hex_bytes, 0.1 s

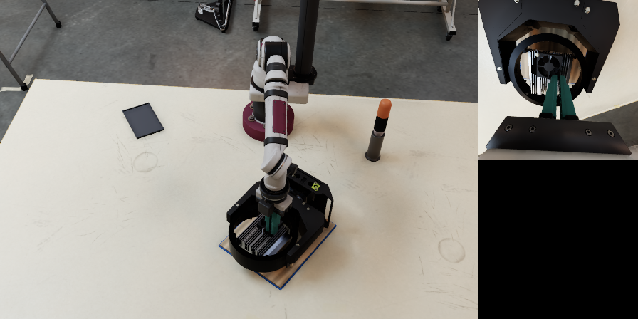R 77 1140 821, 0 100 1, 78 0 -62, 5. Camera 1267, 0 73 68, 100 0 0

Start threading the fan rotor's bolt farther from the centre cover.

8008008007FA7FFA85FFF
